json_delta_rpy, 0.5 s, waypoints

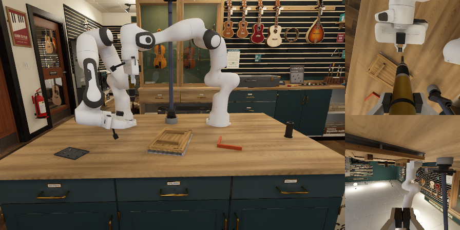R 410 -241 136, -34 91 -23, -94 -35 -3, 2. L 389 -222 366, 0 0 -100, -92 -40 0, 31. Camera 1476 -19 463, -97 2 -26, 2 100 -1

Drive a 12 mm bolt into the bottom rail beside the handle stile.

{"right": {"position": {"x": -5.8, "y": 12.8, "z": 3.4}, "rotation": {"roll": 3.0, "pitch": 2.9, "yaw": -0.6}, "grip": 0.00}, "left": {"position": {"x": 1.5, "y": 0.1, "z": -2.1}, "rotation": {"roll": -0.3, "pitch": 0.2, "yaw": -0.1}, "grip": 0.00}}
